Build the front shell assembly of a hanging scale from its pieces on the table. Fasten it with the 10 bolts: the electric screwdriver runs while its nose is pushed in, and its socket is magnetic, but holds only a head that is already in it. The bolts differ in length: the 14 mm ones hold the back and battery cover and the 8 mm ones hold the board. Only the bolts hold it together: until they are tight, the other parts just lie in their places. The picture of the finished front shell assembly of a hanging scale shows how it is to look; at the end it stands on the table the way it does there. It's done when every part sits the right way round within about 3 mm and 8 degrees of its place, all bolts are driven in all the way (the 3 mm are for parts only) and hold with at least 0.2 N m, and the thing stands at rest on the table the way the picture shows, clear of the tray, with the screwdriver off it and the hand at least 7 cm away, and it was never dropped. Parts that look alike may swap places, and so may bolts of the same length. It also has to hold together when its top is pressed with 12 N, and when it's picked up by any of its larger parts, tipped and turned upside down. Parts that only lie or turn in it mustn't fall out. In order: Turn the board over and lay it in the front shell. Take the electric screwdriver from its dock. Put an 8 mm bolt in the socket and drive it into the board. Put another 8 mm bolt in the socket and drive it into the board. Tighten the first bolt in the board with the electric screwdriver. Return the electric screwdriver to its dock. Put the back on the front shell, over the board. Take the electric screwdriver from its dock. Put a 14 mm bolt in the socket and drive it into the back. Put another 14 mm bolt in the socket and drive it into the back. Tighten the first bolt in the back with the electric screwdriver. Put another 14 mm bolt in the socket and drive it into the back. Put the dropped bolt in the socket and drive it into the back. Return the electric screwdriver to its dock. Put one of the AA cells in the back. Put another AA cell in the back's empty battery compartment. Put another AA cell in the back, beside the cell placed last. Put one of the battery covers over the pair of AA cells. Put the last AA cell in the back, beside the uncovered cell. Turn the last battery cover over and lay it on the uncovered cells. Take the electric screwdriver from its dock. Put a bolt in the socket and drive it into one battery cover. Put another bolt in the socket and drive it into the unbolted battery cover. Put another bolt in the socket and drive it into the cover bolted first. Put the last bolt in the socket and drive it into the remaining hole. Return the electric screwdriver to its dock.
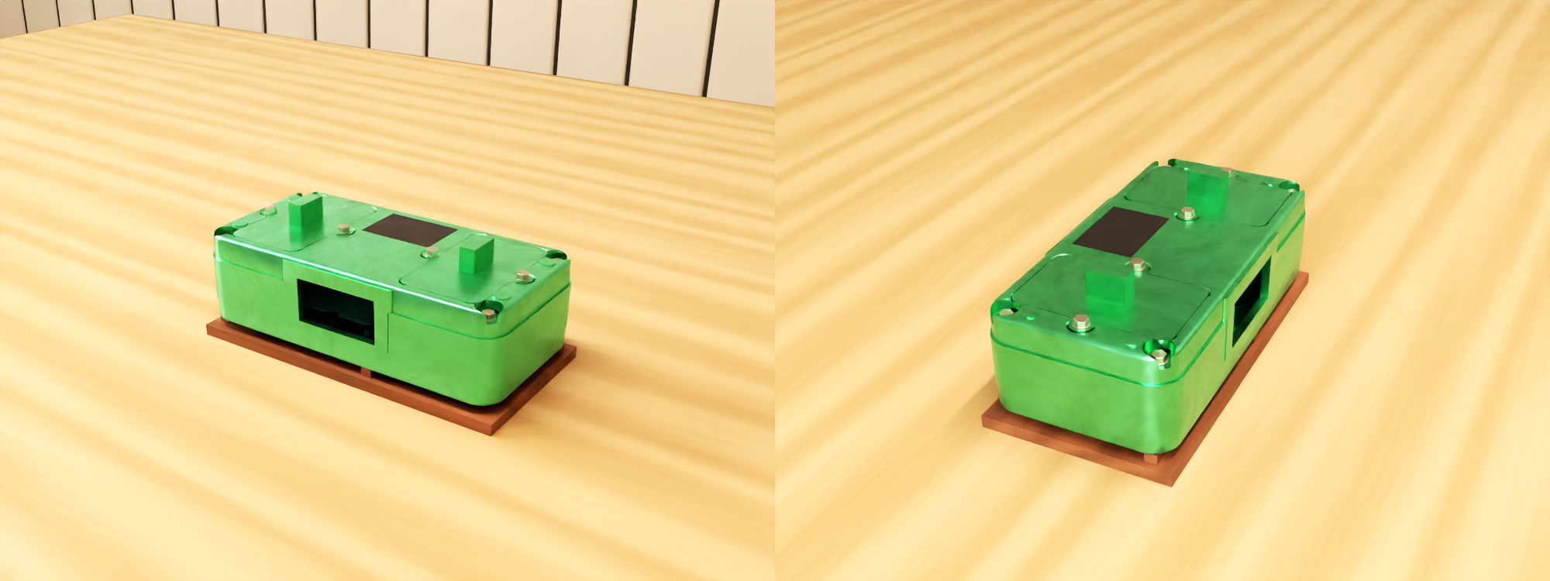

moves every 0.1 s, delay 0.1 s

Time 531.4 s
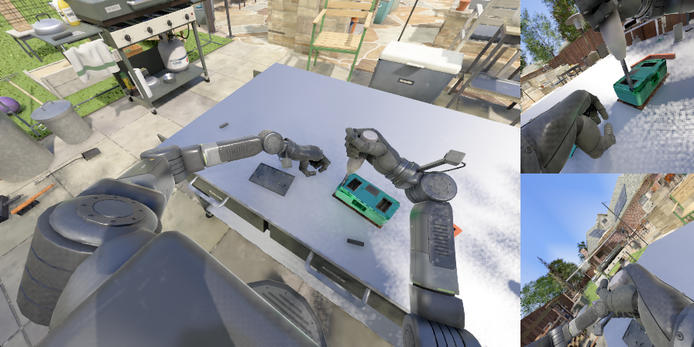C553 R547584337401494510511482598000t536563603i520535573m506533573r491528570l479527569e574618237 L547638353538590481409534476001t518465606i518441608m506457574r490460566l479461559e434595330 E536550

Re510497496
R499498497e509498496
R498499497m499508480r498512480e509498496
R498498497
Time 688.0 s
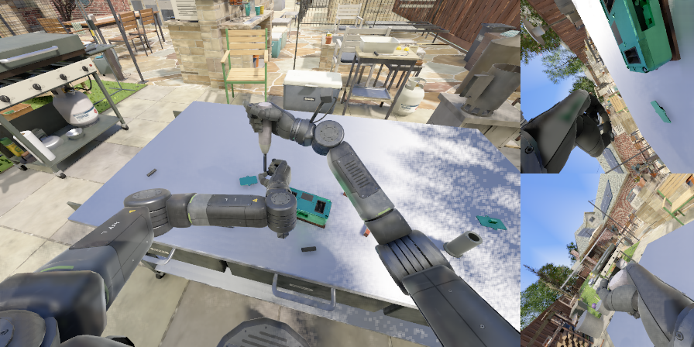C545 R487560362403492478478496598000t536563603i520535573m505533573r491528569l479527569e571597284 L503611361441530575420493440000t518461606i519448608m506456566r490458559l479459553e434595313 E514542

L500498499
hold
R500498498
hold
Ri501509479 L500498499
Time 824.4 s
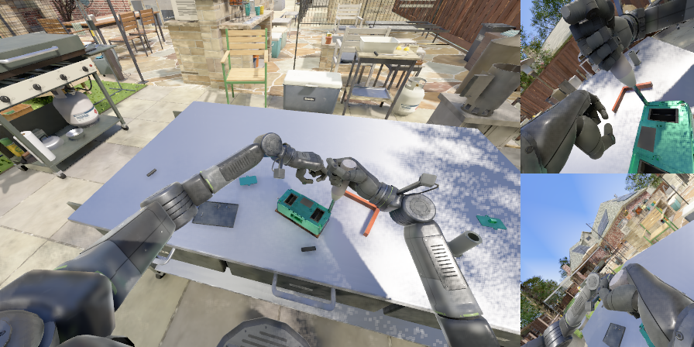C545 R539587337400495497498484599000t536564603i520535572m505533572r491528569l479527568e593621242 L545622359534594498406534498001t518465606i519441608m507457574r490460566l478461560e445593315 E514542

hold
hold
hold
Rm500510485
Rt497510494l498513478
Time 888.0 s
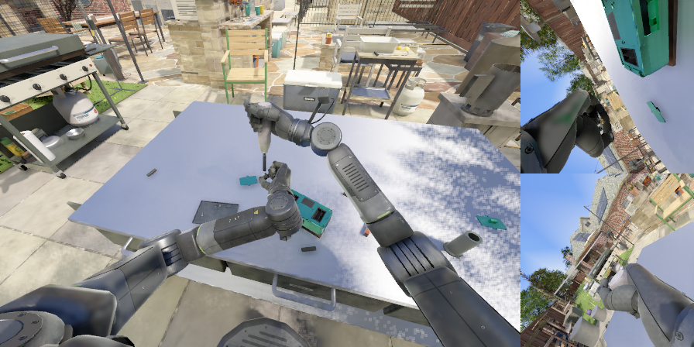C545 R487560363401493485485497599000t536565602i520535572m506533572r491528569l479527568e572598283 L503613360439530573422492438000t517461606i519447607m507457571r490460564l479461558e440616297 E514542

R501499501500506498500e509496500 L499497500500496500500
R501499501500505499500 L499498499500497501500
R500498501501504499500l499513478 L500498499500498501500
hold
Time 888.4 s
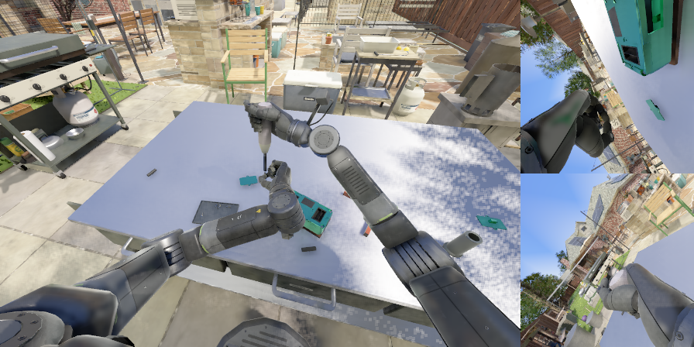C545 R487561364400494492492497600000t536565602i520535572m506533572r491528569l479527568e574597283 L502613360435530570425491435000t517461606i519447607m507457571r490460564l479461558e442615297 E514542

R500498499500501499500m499510485
R500498498
hold
hold
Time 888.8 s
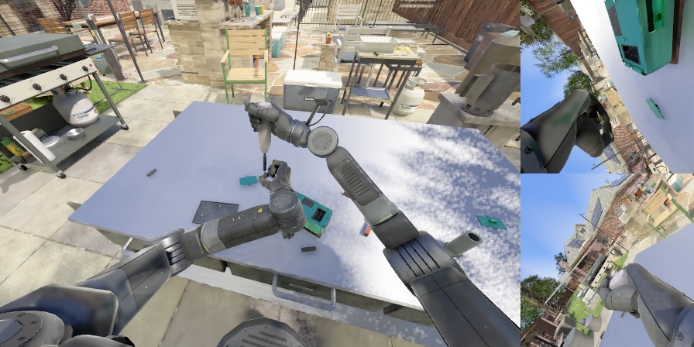C545 R487561365400494494494497600000t536565602i520535572m505533572r491528569l479528568e575597283 L502612360435530570425491434000t517461606i519447607m507457571r490460564l479461558e443615297 E514542

hold
Rm500510485
hold
hold
Rl498513478
hold
hold
hold
hold
hold
hold
Rl499513478
Rr499512482
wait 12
Rr498512483
hold
Rm500510485
hold
hold
Rl498513478
Rt498509495r499512483 Lt501498499i500502499
L499498501500499500500t501497499i501503499m500500498r500499498l500500498
L499497503m500500497r500500497
L499496502500499500500m500500497r500500497l500500498
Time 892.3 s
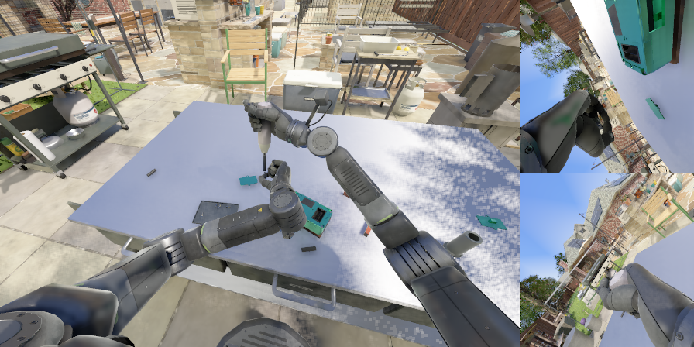C545 R487561365400494494494497600000t537565602i520535572m506533572r491528569l479527568e575597283 L502612360434530569426491433000t518460606i519448608m507456570r490459563l479461557e443615297 E514542

L500496500i500503498m500500497r500500497l501499498
Lt500497498m500500497l501499498
L501497499m500499498r500499498l500499498
hold
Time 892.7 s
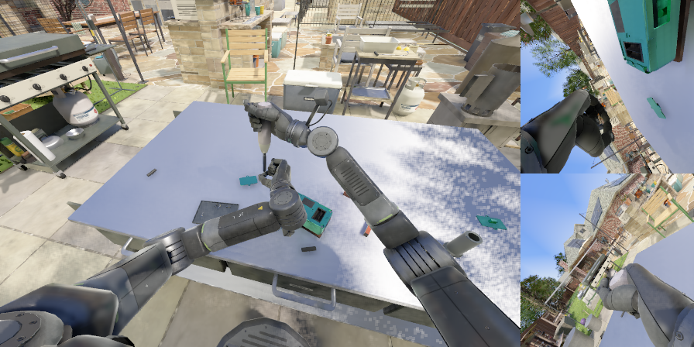C545 R487561365400494494494497600000t537565603i520535572m506533572r492528569l479527568e575597283 L502611361434530569426491433000t518460606i519448608m507456567r490459560l479460555e443615298 E514542

Rl499513478 L500498500r500499499
Lm500500499r500499499l500500499
Rr498512483 L499499500
L499499499
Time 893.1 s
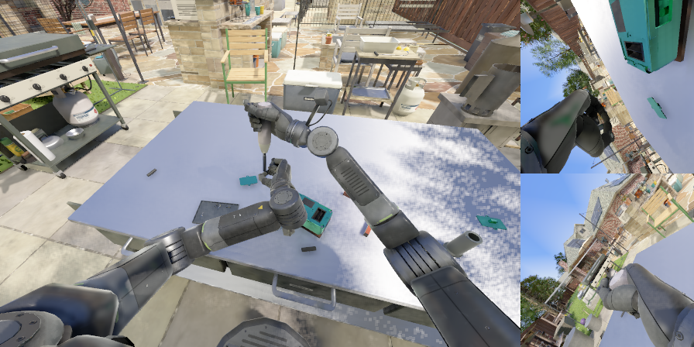C545 R487561365400494494494497600000t537565603i520535572m506533572r492528569l479528568e575597283 L502611361434530569426491433000t518461606i519448608m507456565r490458559l478459553e443615298 E514542

L500498498
Rt497509494
hold
Ri502509480 L501499499
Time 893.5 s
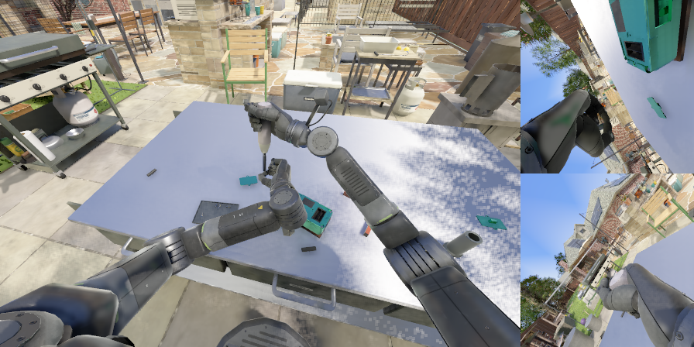C545 R487561365400494494494497600000t537565602i520535572m506533572r491528569l479528568e575597283 L502611361434530569426491433000t518461606i519448608m507456565r490458558l478459553e443615298 E514542

L501499500
Rt497509494
hold
R500498499 Lt500497499
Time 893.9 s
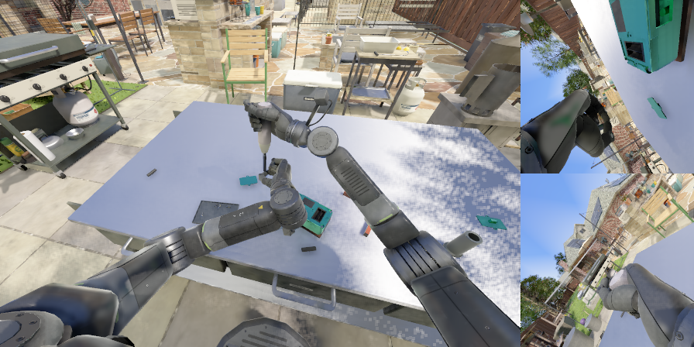C545 R487561365400494494494497600000t537565602i520535572m506533572r491528569l479528568e575597283 L502611361434530569426491433000t518461606i519448608m507456565r490458558l478459553e443615298 E514542

L499498499
Rl498513478
L500498499
hold
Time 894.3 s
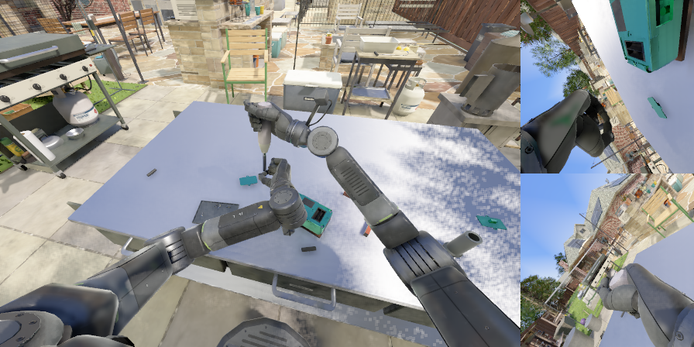C545 R487561365400494494494497600000t537565602i520535572m506533572r491528569l479527568e575597283 L502611361434530569426491433000t518460606i519448608m507456565r490458558l478459553e443615298 E514542

hold
L500498499
Rt497509495l499513478
hold
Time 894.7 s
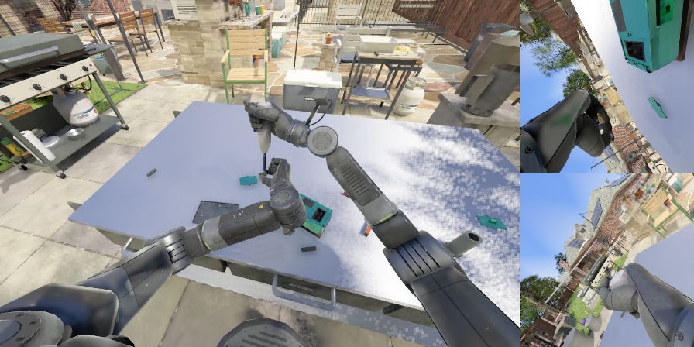C545 R487561365400494494494497600000t537565602i520535572m506533572r491528569l479527568e575597283 L502611361434530569426491433000t518460606i519448608m507456565r490458558l478459553e443615298 E514542

Rr499512483
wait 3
L500499498
hold
Rl498513478 L500500498
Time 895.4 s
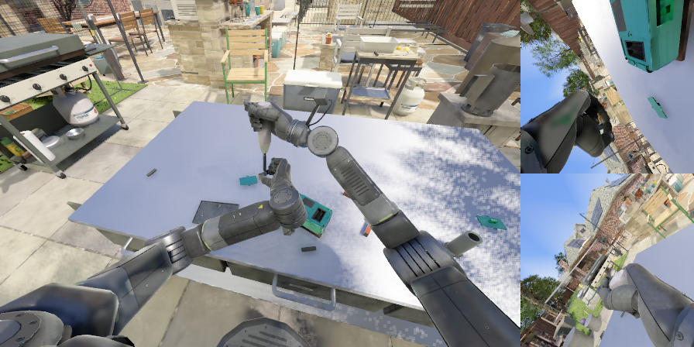C545 R487561365400494494494497600000t537565602i520535572m506533572r492528569l479528568e575597283 L502611361434530569426491433000t518460606i519448608m507456565r490458558l478459553e443615298 E514542

hold
hold
hold
hold
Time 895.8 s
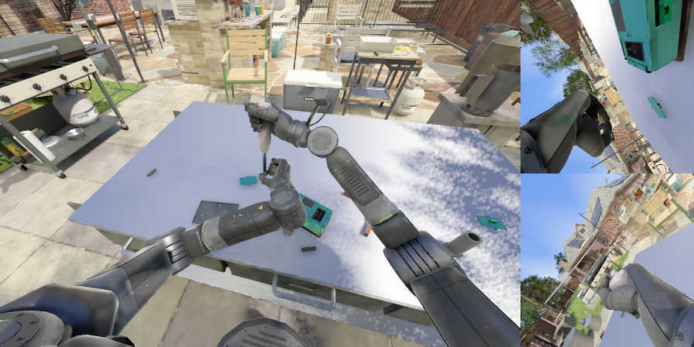C545 R487561365400494494494497600000t537565602i520535572m506533572r492528569l479527568e575597283 L502611361434530569426491433000t517460606i519448608m507456565r490458558l478459553e443615298 E514542

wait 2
Rr498512483
Li501504497
hold
Rm499510485 L500500499
Rl499513478
hold
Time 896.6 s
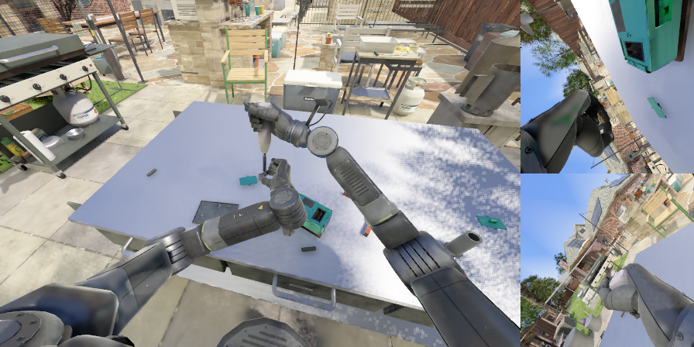C545 R487561365400494494494497600000t537565602i520535572m506533572r491528569l479527568e575597283 L502611361434530569426491433000t517460606i519448608m507456565r490458558l478459553e443615298 E514542

L500500498
hold
hold
Rm500510485 L500499499
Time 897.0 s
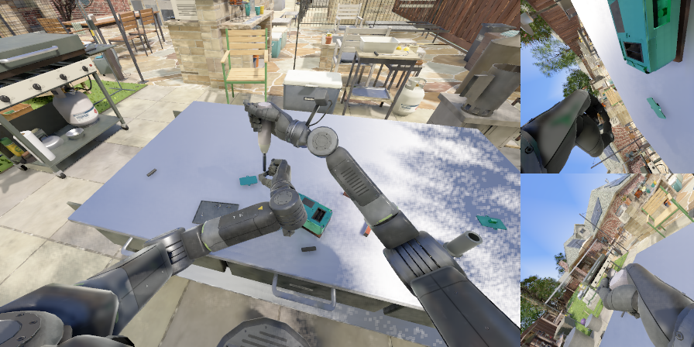C545 R487561365400494494494497600000t537565602i520535572m505533572r491528569l479528568e575597283 L502612361434530569426491433000t517460606i519448608m507456565r490458558l478459553e443615298 E514542

hold
hold
hold
Rt497509494 L500498499
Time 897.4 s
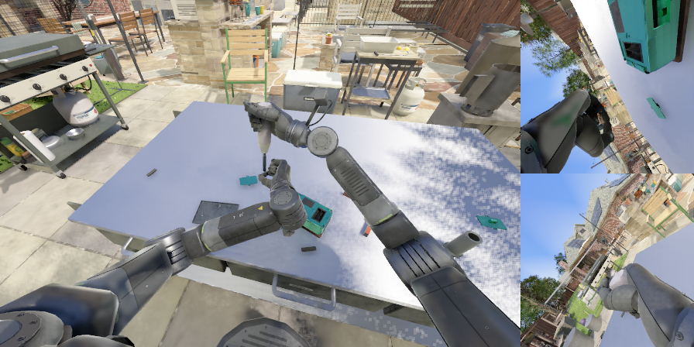C545 R487561365400494494494497600000t537565602i520535572m505533572r491528569l479528568e575597283 L502612361434530569426491433000t517460606i519448608m507456565r490458558l478459553e443615298 E514542

L499498500t500498499i500502498
Lt500499500i500501500
Lt500501500i500499500
Rl498513478 Lt500502500i500498500
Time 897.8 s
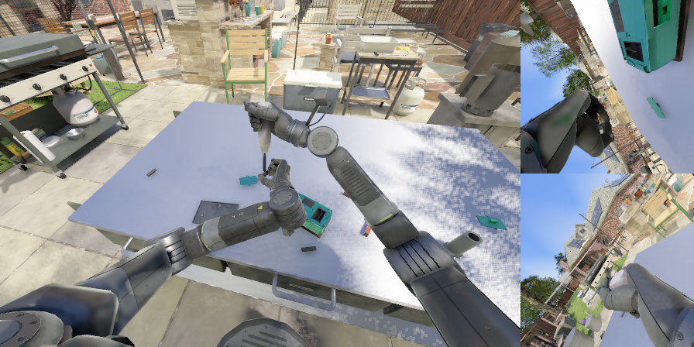C545 R487560365400494494494497600000t537565602i520535572m505533572r491528569l479528568e575597283 L502611361434530569426491433000t517460606i519447608m507456565r490458558l478459553e443615298 E514542

Rt497509494 Lt500503500i500497500
Lt500504500i500496500
Ri501510481r499512484 Lt500504500i499495500m500501504r500502503l500501502
Lt500502500m500500506r500501505l501502503
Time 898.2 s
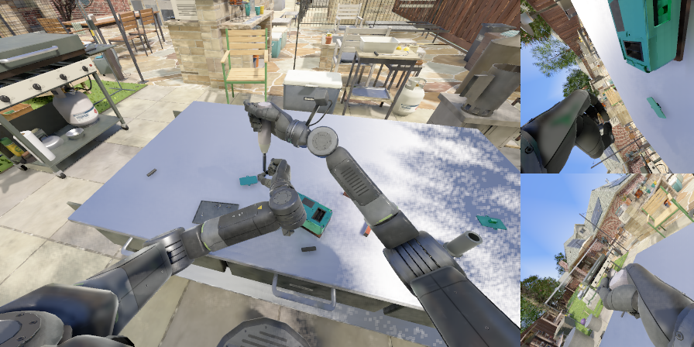C545 R487561365400494494494497600000t537565602i520535572m505533572r491528569l479527568e575597283 L502611361434530569426491433000t517463606i519444608m507456565r490458558l478459553e443615298 E514542

Lm500500506r500500504l501502503
Lm500500502r500499503l501501503
Rt497509495 Lm499500502r500500502l500500502
Rl499513478 Lm499500502r500500502l500500502
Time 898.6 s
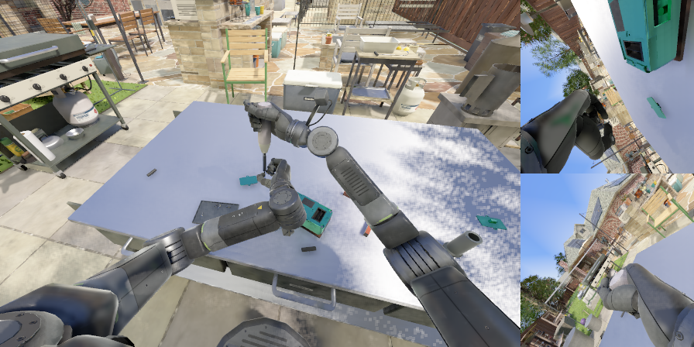C545 R487561365400494494494497600000t536565602i519535572m505533572r491528569l479527568e575597283 L502611361434530569426491433002t517465606i518440608m507456571r490459563l479462557e443615298 E514542

hold
Ri502509481 Lm500500502r500501501l500500501
Lr500501501l500499501
hold
Rr498512483
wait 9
Rr499512483
Rt498509494
Rl498513478
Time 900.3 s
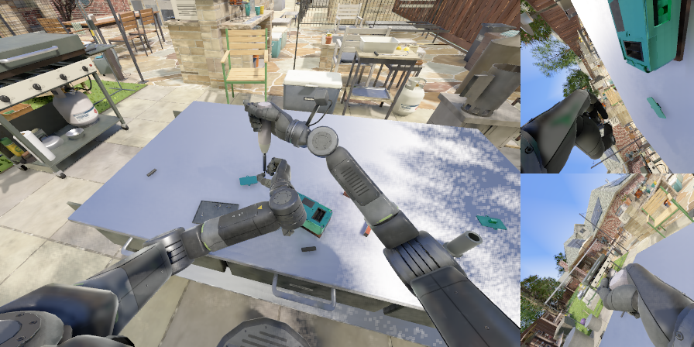C545 R487561365400494494494497600000t537565602i520535572m505533572r491528569l479528568e575597283 L502611361434530569426491433002t517465606i518440608m506457574r490460566l479461559e443615298 E514542

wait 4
R500497499
R500493499
R499487501
R497482503l499513478
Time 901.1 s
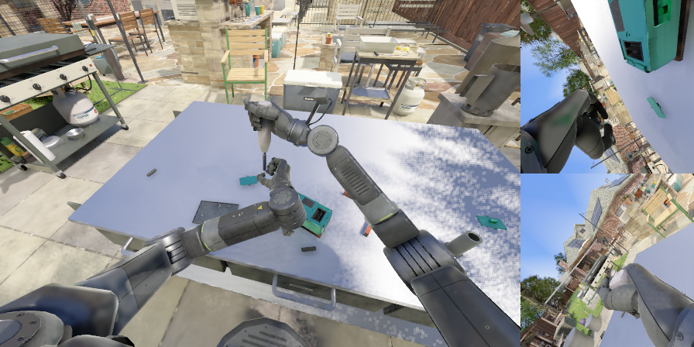C545 R487560365400494494494497600000t537565602i520535572m505533572r491528569l479527568e575596283 L502611361434530569426491433002t517465606i518440608m506457574r490460566l479461559e443615298 E514542

R495479506e497483511 L501499498
R493476510m500510485 L502501497
R497480511501500499500r498512483 L503502493
R512499503503500499500 L506497483501502500500
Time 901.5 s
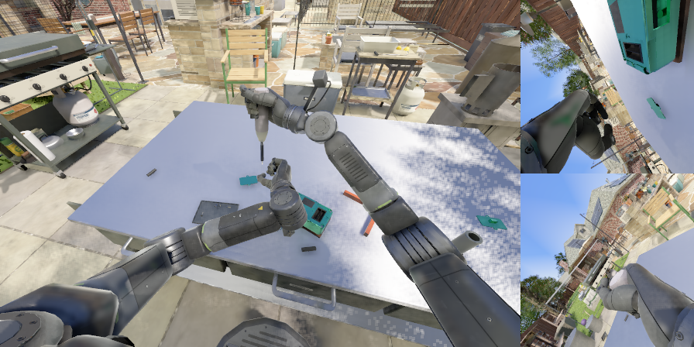C545 R484551368400494494494497600000t537565602i520535572m506533572r491528569l479528568e573591287 L502612361434530569426491433002t517465606i518440608m506457574r490460566l479461559e443615298 E514542

R526520494504500499500 L506493477499504498500
R534532488504501499500 L498495483494504493500t501497499i501503499m500500499r500500499l500500499
R534534486505500500500 L488501496489502488500t501497498i501504498m500500497r500500497l500500497
R534536486505500500500 L482508507484500483500t500501500i500501500m500500499r500500499l501500500
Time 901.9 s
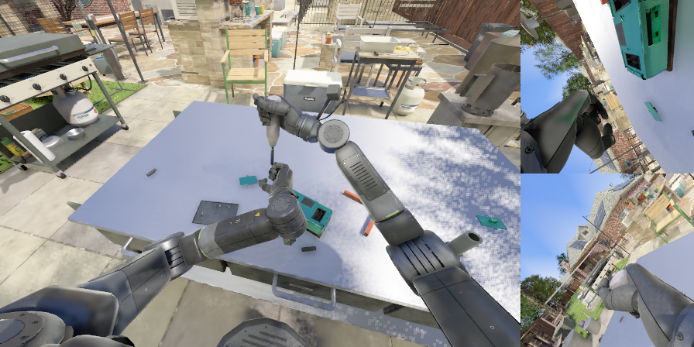C545 R494560366400495494495492600000t537565602i520535572m506533572r491528569l479528568e575596283 L502611354439538570423492437000t518464606i519442608m506457573r490460565l479461559e442617296 E514542

R533536487505500500500 L482512512482498481500t500501501m500500502r500500502l500500502
R530532487504500499500i502509480 L484513513481497481500m500500502r500500502l500500502
R524526489503499499500 L487514512481497481500m500500502
R516517492503499499500 L489513512481498481500
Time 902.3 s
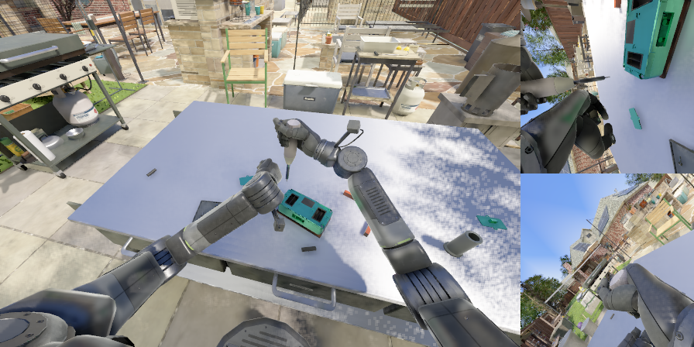C545 R506573362400495495495486599000t537565602i520535572m506533572r491528569l479528568e579608272 L497616358449564558423496437000t518465606i518442608m506457574r490460566l479461559e437618293 E514542

R509510495t497509495 L491513512481498481500
R503503498 L493514512481498481500
L496515512481497480500
R500498499l498513478 L499516511481497480500
